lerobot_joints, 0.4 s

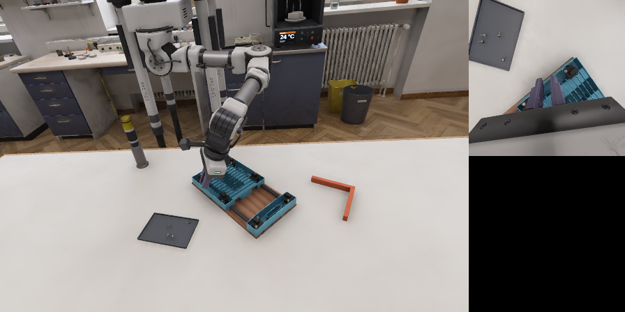R joints -86 88 98 106 71 81 53, 628 180 76, -9 -38 -92, -93 -30 22, 14. Torso joints 627. Base. Camera 1190 343 573, -81 -9 -58, -6 99 -8
{"j1.pos": -85.7, "j2.pos": 88.0, "j3.pos": 98.2, "j4.pos": 105.7, "j5.pos": 70.9, "j6.pos": 80.6, "j7.pos": 53.3, "grip.pos": 13, "t1.pos": 627.5, "forward.pos": 0.0, "left.pos": 0.0, "turn_left.pos": 0.0}

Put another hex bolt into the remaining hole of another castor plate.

{"j1.pos": -76.6, "j2.pos": 74.7, "j3.pos": 92.8, "j4.pos": 87.3, "j5.pos": 62.8, "j6.pos": 80.9, "j7.pos": 78.2, "grip.pos": 13, "t1.pos": 627.5, "forward.pos": 0.0, "left.pos": 0.0, "turn_left.pos": 0.0}
